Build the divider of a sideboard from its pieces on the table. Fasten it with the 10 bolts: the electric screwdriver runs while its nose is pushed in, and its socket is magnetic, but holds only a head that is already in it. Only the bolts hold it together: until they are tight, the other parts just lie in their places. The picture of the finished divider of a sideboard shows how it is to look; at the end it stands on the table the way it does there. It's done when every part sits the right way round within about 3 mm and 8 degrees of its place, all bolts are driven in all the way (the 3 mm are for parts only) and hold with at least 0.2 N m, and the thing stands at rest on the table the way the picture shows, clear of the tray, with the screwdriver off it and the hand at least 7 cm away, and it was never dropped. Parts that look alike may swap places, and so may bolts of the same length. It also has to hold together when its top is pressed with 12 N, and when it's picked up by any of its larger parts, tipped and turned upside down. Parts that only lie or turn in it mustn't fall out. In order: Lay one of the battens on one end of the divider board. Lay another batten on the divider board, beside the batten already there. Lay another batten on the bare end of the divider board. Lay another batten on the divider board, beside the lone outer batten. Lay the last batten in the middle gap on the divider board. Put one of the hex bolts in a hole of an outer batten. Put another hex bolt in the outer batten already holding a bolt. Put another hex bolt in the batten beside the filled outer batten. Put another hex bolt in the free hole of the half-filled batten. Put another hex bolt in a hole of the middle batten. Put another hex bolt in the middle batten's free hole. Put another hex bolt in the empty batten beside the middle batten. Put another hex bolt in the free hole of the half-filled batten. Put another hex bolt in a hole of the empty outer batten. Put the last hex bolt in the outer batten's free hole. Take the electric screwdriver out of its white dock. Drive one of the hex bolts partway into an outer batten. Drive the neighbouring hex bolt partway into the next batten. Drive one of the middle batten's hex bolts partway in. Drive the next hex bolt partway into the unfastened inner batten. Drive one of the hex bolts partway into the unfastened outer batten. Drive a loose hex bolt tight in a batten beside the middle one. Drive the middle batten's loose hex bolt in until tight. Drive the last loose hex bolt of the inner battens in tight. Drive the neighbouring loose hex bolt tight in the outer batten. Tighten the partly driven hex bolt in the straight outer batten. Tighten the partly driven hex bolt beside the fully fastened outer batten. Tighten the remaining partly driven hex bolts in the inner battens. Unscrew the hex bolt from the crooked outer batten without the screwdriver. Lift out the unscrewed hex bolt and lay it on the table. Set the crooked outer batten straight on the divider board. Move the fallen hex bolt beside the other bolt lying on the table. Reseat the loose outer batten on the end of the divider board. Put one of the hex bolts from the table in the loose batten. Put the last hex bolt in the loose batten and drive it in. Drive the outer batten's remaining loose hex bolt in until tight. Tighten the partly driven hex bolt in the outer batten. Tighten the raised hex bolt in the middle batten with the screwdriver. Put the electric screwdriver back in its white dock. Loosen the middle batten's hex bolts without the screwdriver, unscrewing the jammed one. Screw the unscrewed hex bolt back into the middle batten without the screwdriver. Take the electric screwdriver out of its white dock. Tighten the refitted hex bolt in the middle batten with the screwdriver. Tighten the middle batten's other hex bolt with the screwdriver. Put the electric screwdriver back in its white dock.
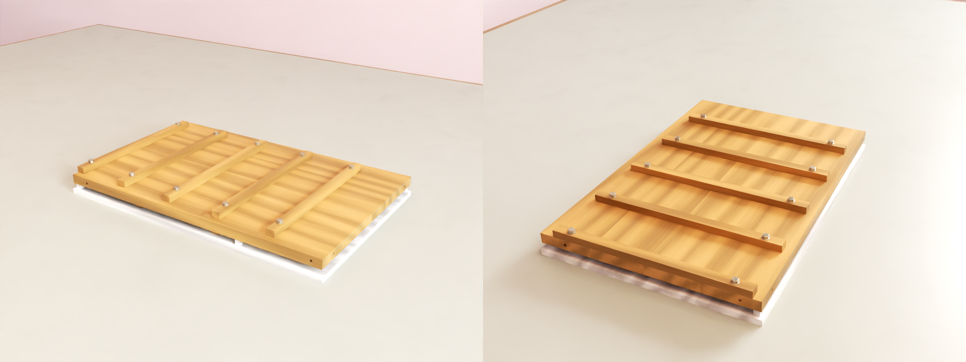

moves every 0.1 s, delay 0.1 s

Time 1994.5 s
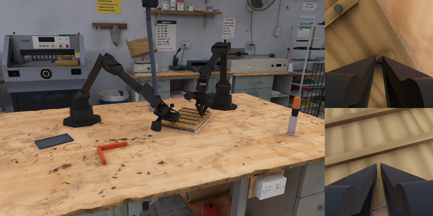C517 R523612546552562559573504432004 L560614571506600498528497404006

L495494496501568500500
L495494497501569500500
L495495497501569500500
L495495497501569500500
L495495497501568499500
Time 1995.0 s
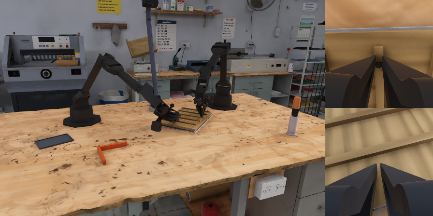C517 R523612546552562559573504432004 L560614570505600498434502425006

L496495497501568499500
L496495497502568499500
L496495497501556500522
L496494498500535500500
hold
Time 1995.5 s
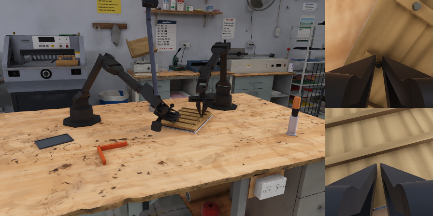C517 R523612546552562559573504432004 L560614570505600498401506514011

hold
hold
hold
hold
hold
